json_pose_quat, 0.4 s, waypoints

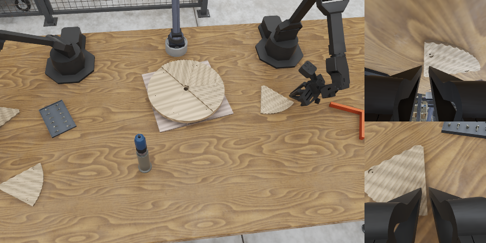R 377 -726 784, -45 45 -77, 71 71 0, 10. L 340 428 805, -46 -43 -77, 69 -73 0, 10. Camera 1031 -111 1744, -54 8 -84, 11 99 2
{"right": {"position": [0.377, -0.726, 0.784], "rotation": [0.315, -0.359, -0.869, -0.130], "gripper": 0.010}, "left": {"position": [0.340, 0.428, 0.805], "rotation": [0.124, 0.875, 0.348, -0.313], "gripper": 0.010}}

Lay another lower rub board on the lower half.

{"right": {"position": [0.377, -0.725, 0.778], "rotation": [0.314, -0.359, -0.869, -0.129]}, "left": {"position": [0.340, 0.428, 0.806]}}
